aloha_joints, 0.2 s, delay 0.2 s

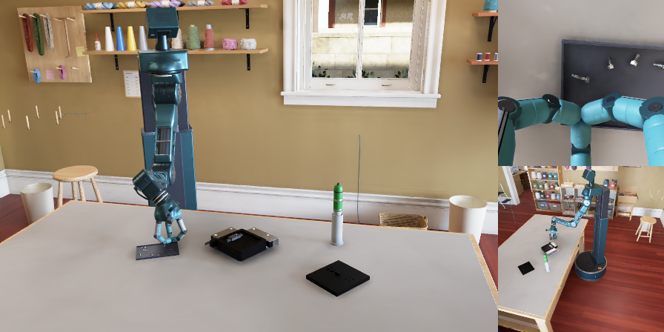R joints 18 24 87 43 -98 112, 527 -63 784, 3 4 -100, -48 -88 -5, 0, tips 0 -9 137, 8 5 136, -6 3 135. Torso joints 612. Base. Camera 2071 -161 1548, -92 24 -30, 26 97 -3
[0.320, 0.421, 1.520, 0.744, -1.719, 1.952, 0.00, 0.000, -0.009, 0.137, 0.008, 0.005, 0.136, -0.006, 0.003, 0.135, 0.612, 0.000, 0.000, 0.000]

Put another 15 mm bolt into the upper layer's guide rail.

[0.336, 0.233, 1.753, 0.751, -1.552, 1.872, 0.00, 0.000, -0.006, 0.134, 0.004, 0.003, 0.133, -0.003, 0.002, 0.133, 0.612, 0.000, 0.000, 0.000]
